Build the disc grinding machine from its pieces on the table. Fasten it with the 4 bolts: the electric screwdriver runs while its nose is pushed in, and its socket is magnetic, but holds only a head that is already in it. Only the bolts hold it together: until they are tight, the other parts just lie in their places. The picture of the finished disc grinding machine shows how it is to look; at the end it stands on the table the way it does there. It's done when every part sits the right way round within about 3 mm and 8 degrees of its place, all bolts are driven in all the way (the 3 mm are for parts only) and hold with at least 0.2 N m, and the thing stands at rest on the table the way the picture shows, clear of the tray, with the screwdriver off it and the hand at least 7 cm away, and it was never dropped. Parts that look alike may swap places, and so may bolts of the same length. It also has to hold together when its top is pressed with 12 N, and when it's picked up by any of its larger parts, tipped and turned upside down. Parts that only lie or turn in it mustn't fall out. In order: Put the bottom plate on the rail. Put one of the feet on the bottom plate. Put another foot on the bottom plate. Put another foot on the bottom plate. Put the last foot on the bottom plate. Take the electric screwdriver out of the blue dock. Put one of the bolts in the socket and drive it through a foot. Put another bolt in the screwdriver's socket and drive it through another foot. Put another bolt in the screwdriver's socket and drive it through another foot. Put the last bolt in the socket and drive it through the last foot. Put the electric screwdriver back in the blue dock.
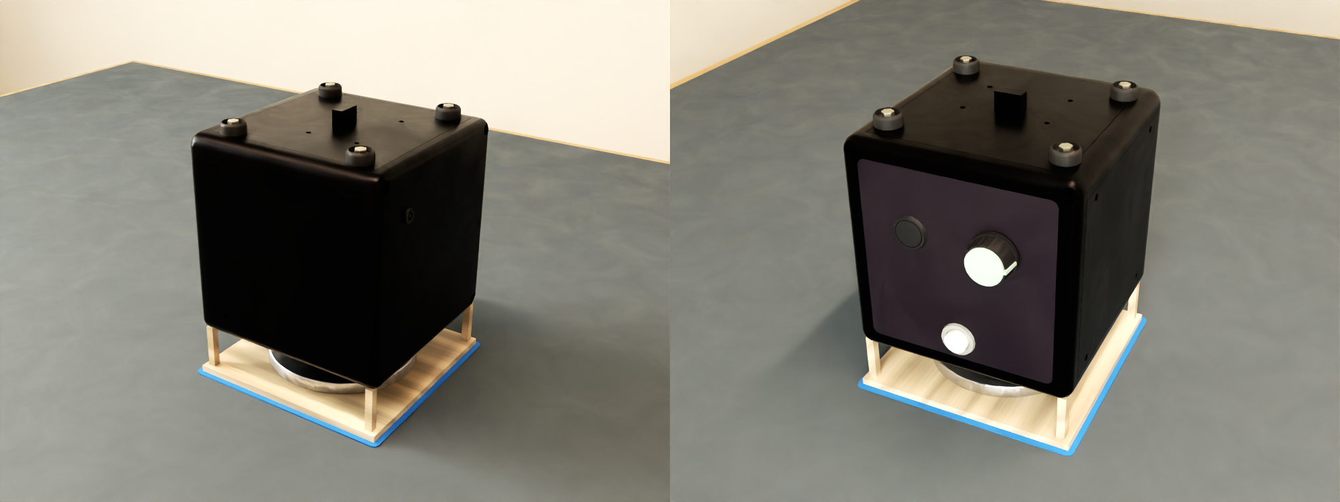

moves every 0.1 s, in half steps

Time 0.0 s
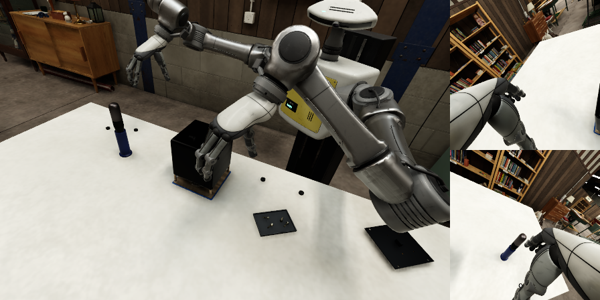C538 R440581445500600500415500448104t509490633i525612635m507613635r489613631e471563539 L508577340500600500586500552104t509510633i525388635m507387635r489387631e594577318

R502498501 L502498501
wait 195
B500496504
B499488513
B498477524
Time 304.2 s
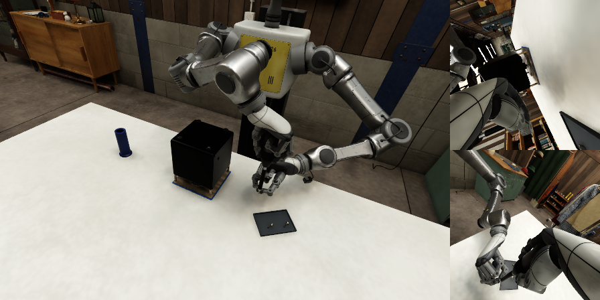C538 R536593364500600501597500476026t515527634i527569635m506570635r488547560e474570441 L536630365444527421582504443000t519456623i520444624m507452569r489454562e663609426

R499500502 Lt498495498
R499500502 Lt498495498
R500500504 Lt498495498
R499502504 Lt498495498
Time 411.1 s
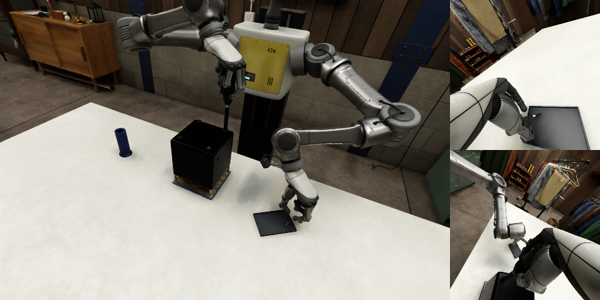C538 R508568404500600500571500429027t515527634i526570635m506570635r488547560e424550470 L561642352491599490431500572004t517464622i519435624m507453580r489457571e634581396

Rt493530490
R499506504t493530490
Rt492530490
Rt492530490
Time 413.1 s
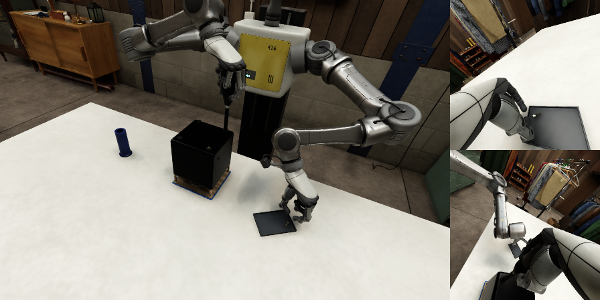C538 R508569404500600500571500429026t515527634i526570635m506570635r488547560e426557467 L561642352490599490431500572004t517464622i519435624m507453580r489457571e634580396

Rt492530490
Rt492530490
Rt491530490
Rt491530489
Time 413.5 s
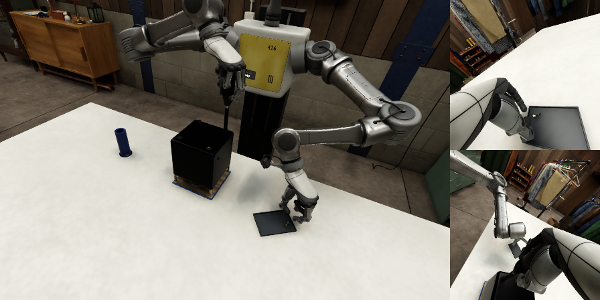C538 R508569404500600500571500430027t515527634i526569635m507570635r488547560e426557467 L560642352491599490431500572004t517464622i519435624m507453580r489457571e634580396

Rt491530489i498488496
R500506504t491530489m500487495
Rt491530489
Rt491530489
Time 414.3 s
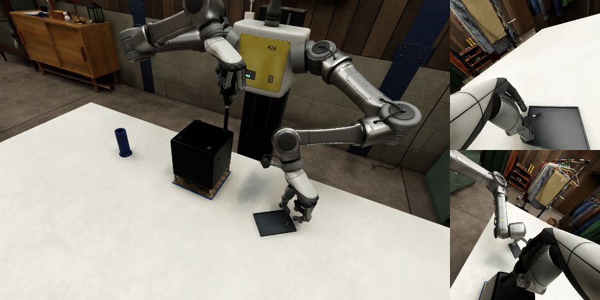C538 R508569404500600500571500429027t515527633i526569635m507570635r488547560e426557467 L561642352491599490431500572004t517464622i519435624m507453580r489457571e634580396

R499502504t491530490
R499498504t491530490
R499492504t491530490
R499488504t491530490
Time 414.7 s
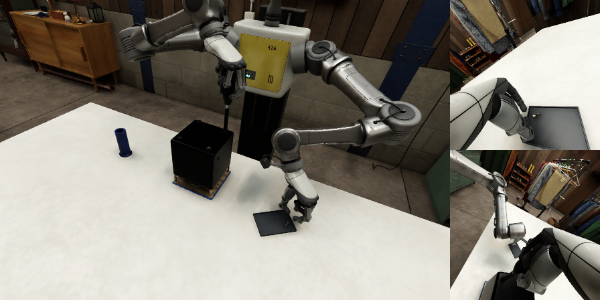C538 R508568404500600500571500429027t515527633i526569635m507570635r488547560e426557467 L560642352491599490431500572004t517464622i519435624m507453580r489457571e634580396

R499476504t491530490
R499462504t491530489
R500464504t491530490
R500474504t491530490
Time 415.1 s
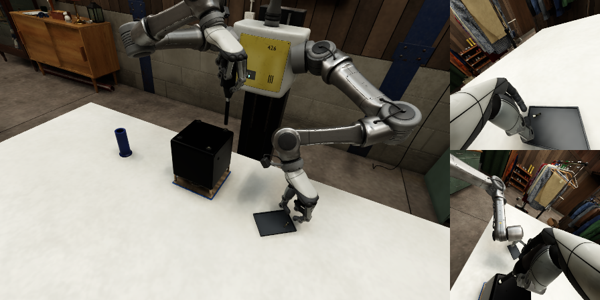C538 R508562404500600500571500429027t515527633i526569635m507570635r488547560e427553466 L561641352490599490431501572004t517464622i519435624m507453580r489457571e634580396

R499484504t491530490
Rt491530490
Rt492530490
Rt492530490
Rt492530490
Rt492530490
Rt492530490
Rt492530490
Rt492530490
Rt492530489
Rt492530489
Rt492530490
Rt492530490
Rt492530490
Rt492530490
Rt492530490
Rt492530490
Rt492530489
Rt492530489
Rt492530490
Rt492530490
Rt492530490
Rt492530490
Rt492530490
Rt492530490
Rt492530490
Rt492530490
Rt492530490
Rt492530490
Rt492530490
Rt492530490
Rt492530490
Rt492530490
Rt492530490
Rt492530490
Rt492530490
Rt492530490
Rt492530490
Rt492530490
Rt492530490
Rt492530490
Rt492530490
Rt492530490
Rt492530490
Rt492530490
Rt492530490
Rt492530490
Rt492530490
Rt492530490
Rt492530490
Rt492530490
Rt492530490
Rt492530490
Rt492530490
Rt492530490
Rt492530490
Rt492530490
Rt492530490
Rt492530490
Rt492530490
Rt492530490
Rt492530490
Rt492530490
Rt492530490
Rt492530490
Rt492530490
Rt492530490
Rt492530490
Rt492530490
Rt492530490
Rt492530490
Rt492530490
Rt493530490
Rt493530490m500486494
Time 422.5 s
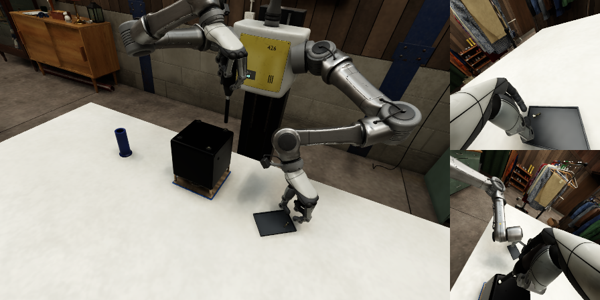C538 R508561404500600500571500429027t515527634i526569635m507570635r488547560e427552466 L561642352491599490431500572004t517464622i519435624m507453580r489457571e634580396

Rt493530490
Rt493530490
Rt493530490
Rt493530490
Rt493530490
Rt493530490 L497498501
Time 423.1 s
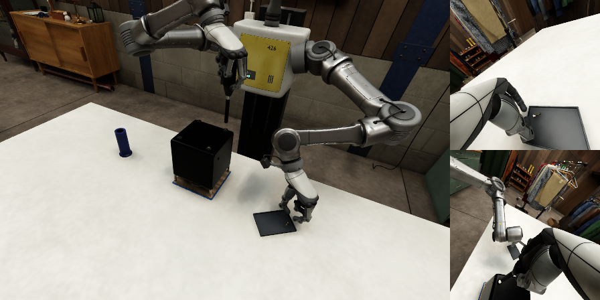C538 R508561404500600500571500429027t515527634i526569635m508570635r488547560e427552466 L560642352491599490431500572004t517464622i519435624m507453580r489457571e634580396

Rt493530490 L494502498
Rt493530490 L491506495
Rt493530490 L489512489
Rt493530490 L489516489
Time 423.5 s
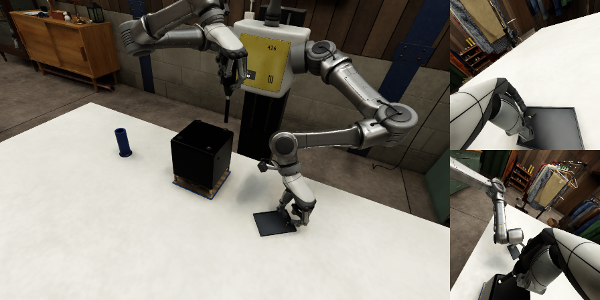C538 R508561404500600500571500429027t515527634i526569635m508570635r488547560e427552466 L559644350491599491431500572004t517464622i519435624m507453580r489457571e632581396

Rt493530490 L490516492
Rt493530490 L495514496
Rt493530490 L498512499
Rt493530490 L499508502
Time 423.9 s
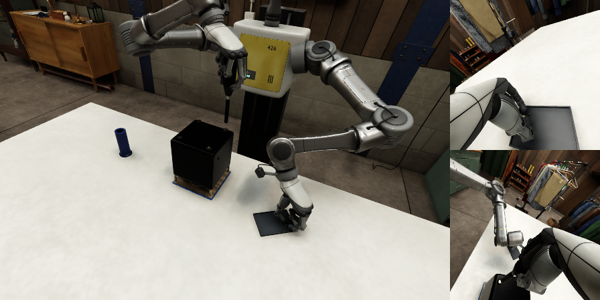C538 R508561404500600500571500429027t515527634i526569635m508570635r488547560e427552466 L558648349491599490431500572004t517464622i519435624m507453580r489457571e630583396

Rt493530490 L499504502
Rt494530490
Rt494530490
Rt494530490
Rt494530490
Rt494530490
Rt494530490
Rt494530490 Lt500498500i500503500
Rt494530490 L499500504t501495500i501505500
Rt494530490
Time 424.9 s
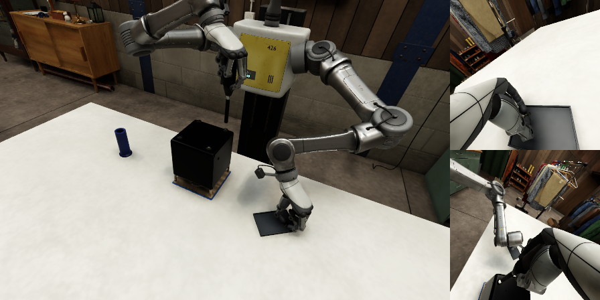C538 R508561404500600500571500429027t515527634i526569635m508570635r488547560e427552466 L557648349491599490431501572000t518462622i519437624m507453580r489457571e630584396

Rt494530490 Lt501495500i501505500
Rt494530490 Lt501495500i500504500
Rt494530490 Li500504500
Rt494530490 Lt500499500i500501500
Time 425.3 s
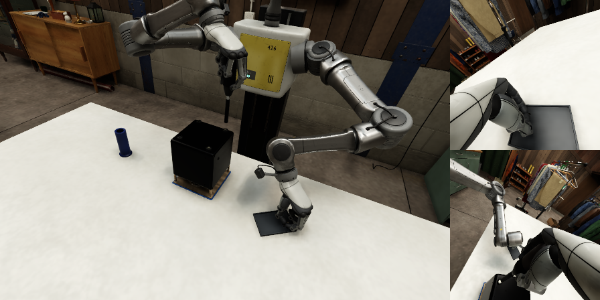C538 R508561404500600500571500429027t515527634i526569635m508570635r488547560e427552466 L557648349491599490431501572000t518457623i520442624m507453580r489457571e630584396

Rt494530490 Lt500497498i500503498m500500498r500499498
R501496503t494530490 L501502503t500496498i500504498m500500496r500500497
Rt495530490 Lt501495498i501505498r500500497
Rt495530490 Lt500495499i501504499m500500497r500500497
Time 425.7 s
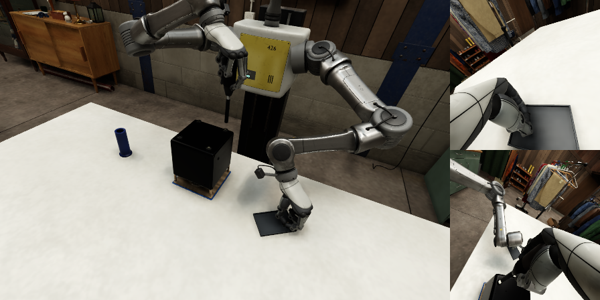C538 R508561404500600500571500429027t515527634i526569635m508570635r488547560e427552466 L557648349490599490431501572000t519457622i520443623m507453577r489457568e630584396

Rt495530490 L499502504t500495499m500500497r500500497
Rt495530490 Lt500495499m500500497r500500497
Rt495530490 Lt500496498m500500497r500499497
Rt495530490 L501504503t500496498m500500497
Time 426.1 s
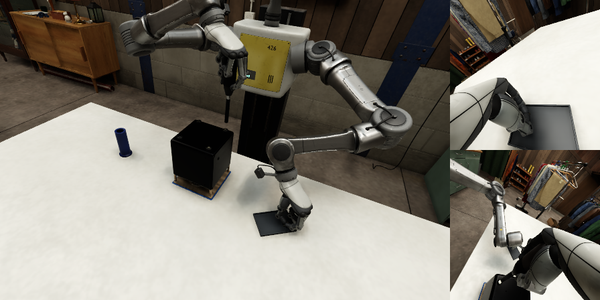C538 R508561404500600500571500429027t515527634i526569635m508570635r488547560e427552466 L557648349490599490431501572000t519456622i520443623m507453573r489456564e630584396

Rt495530490 Lt500496498r500499498
Rt495530490 L501502503t500495499m500499498r500499498
Rt495530490 L499498502t500495499
Rt495530490 L499492502t500495499r500499499
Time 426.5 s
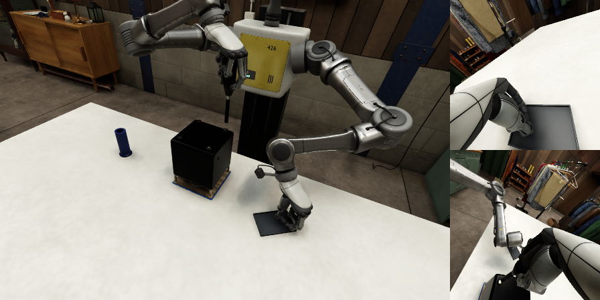C538 R508561404500600500571500429027t515527634i526569635m508570635r488547560e427552466 L557648349491599490431501572000t519456622i520443623m507452570r489455562e630584396

Rt495530490 L499486504t500496498
Rt495530490 L500480504t500496498
Rt495530490 L501474503t500496498
Rt495530490 L500476500t500496498
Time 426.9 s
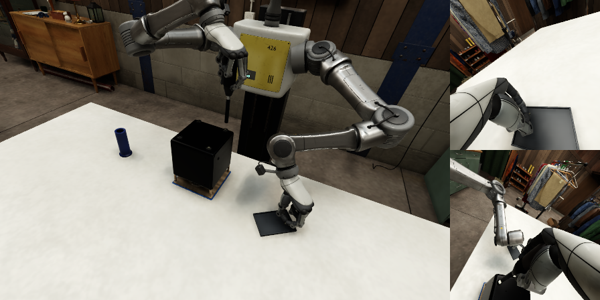C538 R508561404500600500571500429027t515527634i526569635m508570635r488547560e427552466 L557645349490599490431500572000t519456622i520444623m507452570r489454562e630583396

R499496504t495530490 L499486502t500496498
Rt496530490 L499494502t500496498
Rt496530490 Lt500496498
Rt496530490 Lt500496498
Rt496530490 Lt500496498
Rt496530490 Lt500496498
Rt496530490 Lt500496498
Rt496530490 Lt500496498
Rt496530490 Lt500495498
Rt496530490 Lt500495498
Rt496530490 Lt500496498
Rt496530490 Lt500496498
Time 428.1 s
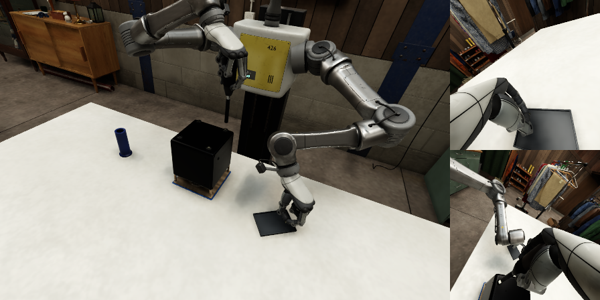C538 R508561404500600500571500429027t515527634i526569635m508570635r488547560e427552466 L557643349491599490431500572000t519456622i520444623m507452570r489454562e630582395

Rt496530490m498486494 Lt500496498
Rt496530490 Lt500495498
Rt496530490 Lt500495498
Rt496530490m500486494 Lt500496498
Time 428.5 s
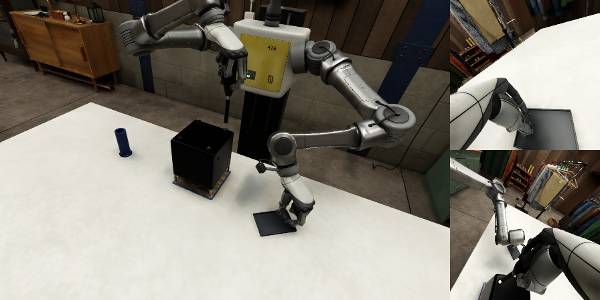C538 R508561404500600500571500429027t515527634i526569635m506570635r488547560e427552466 L557643349491599490431500572000t519456622i520444623m507452570r489454562e630582395

Rt496530490 Lt500496498
Rt496530490 Lt500496498
Rt496530490 Lt500495498
Rt496530490 Lt500495498
Rt496530490 Lt500496498
Rt496530490 L502494501t500496498
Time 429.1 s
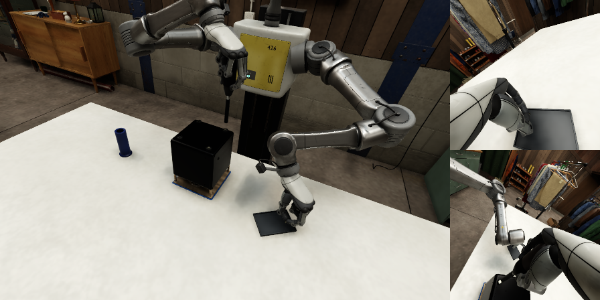C538 R508561404500600500571500429027t515527634i526569635m507570635r488547560e427552466 L557643349491599490431500572000t519456622i520444623m507452570r489454562e630582395

Rt496530490 L506488500t500496498e501488498
Rt496530490 L511478500496506499500t500495498
Rt496530490 L516472497492514499500t500495498
Rt496530490 L518468496485526499500t500496498
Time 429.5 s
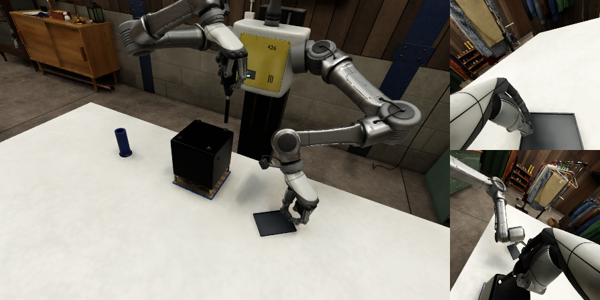C538 R508561404500600500571500429027t515527634i526569635m507570635r488547560e427552466 L560640348491599488435503576000t519456622i520444623m507452570r489454562e634578396

Rt496530490 L518466498479536499500t500496498
Rt496530490 L516466502475542497500t500496498
Rt496530490 L514470503474546496500t500496498
Rt496530490 L509472505472548494500t500496498
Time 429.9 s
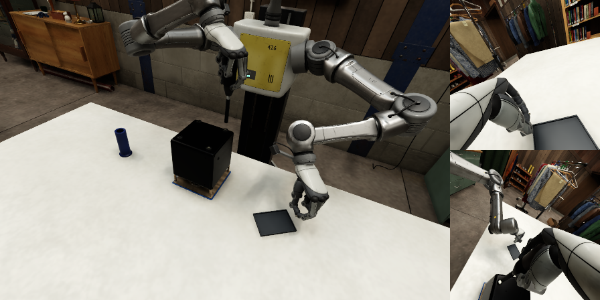C538 R508561404500600500571500429027t515527634i526569635m507570635r488547560e427552466 L563633347487596474461519590000t519456622i520444623m507452570r489454562e646574401

Rt496530490 L506470507471548493500t500496498e552478528
Rt496530490 L503470510469548491500t500495498
Rt496530490 L498474512468546488500t500495498
Rt496530490 L493478514469544486500t500495498
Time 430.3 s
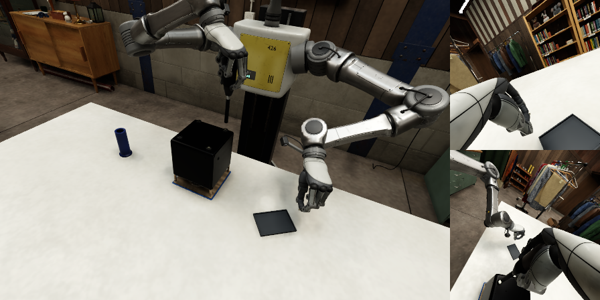C538 R508561404500600500571500429027t515527634i526569635m507570635r488547560e427552466 L564626348482589459496541591000t519456622i520444623m507452570r489454562e657570407

Rt496530490 L490482515469544486500t500496498
Rt496530490 L485486518470544484500t500496498e522494517
Rt496530490 L480490518468542482500t500496498
Rt496530490 L478494519469540480500t500496498
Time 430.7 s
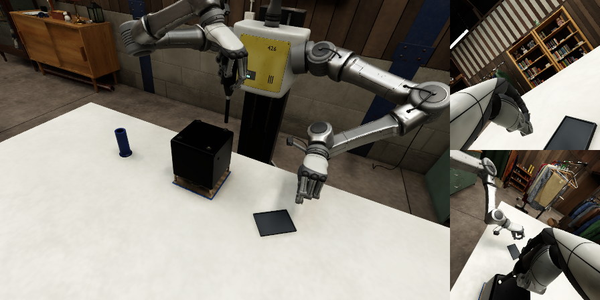C538 R508561404500600500571500429027t515527634i526569635m507570635r488547560e427552466 L560623351478580445530560575000t519456622i520444623m507452570r489454562e662569410

Rt496530490 L477496521467538479500t500496498
R500492500t497530490 L475498521466538477500t500496498
R503486499t497530490 L473502520467538475500t500496498e497500497
R508476490500502500500t497530490 L473506520467536473500t500496498
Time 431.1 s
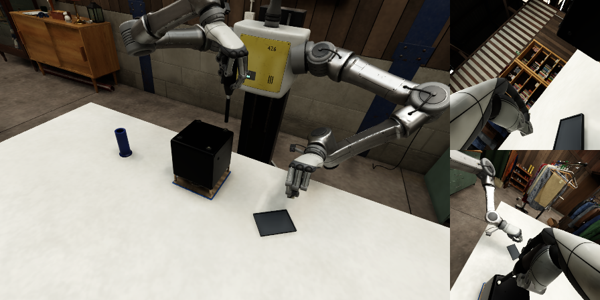C538 R508560403500600500571500429027t515527634i526569635m507570635r488547560e428552466 L555623355474569432559567545000t519456622i520444623m507452570r489454562e663569411

R517468478500504500500t497530490 L474506518466534472500t500496498
R530468464500510500500t497530490 L475506516466532470500t500496498
R540474451500518500500t497530490 L472508517466530470500t500496498e483498487
R548486441497528501500t497530490 L470508517465528468500t500496498
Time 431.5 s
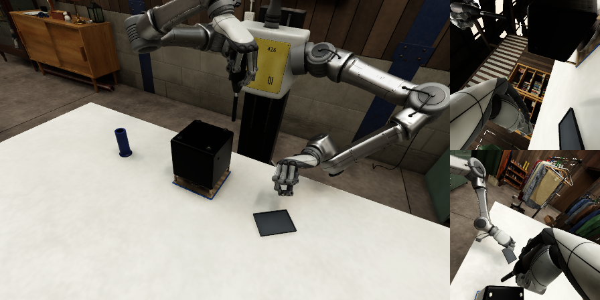C538 R514554395500600502565501424027t515527634i526569635m507570635r488547560e435546459 L550624358471555422580559512000t519456622i520444623m507452570r489454562e661569410

R552498436497536501500t497530490 L471510519466526466500t500496498
R554514435498540499500t497530490 L471512521466524466500t500496498
R554524437498542499500t497530490 L473510520466522466500t500496498
R552536441496544500500t497530490 L472510517467520464500t500496498e474492479
